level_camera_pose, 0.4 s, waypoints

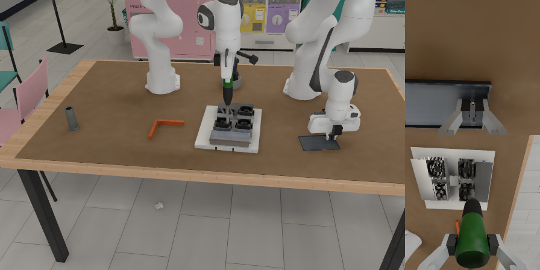R 79 640 1264, 2 100 0, -14 0 -99, 37. L 506 921 1239, 0 100 0, 100 0 6, 6. Camera 939, -2 59 81, 100 3 0
R520660566502600500486500401037 L626730560500600500600500506006

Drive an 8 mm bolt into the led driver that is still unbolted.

R520660566502600500486500401000 L626730560500600500600500505004
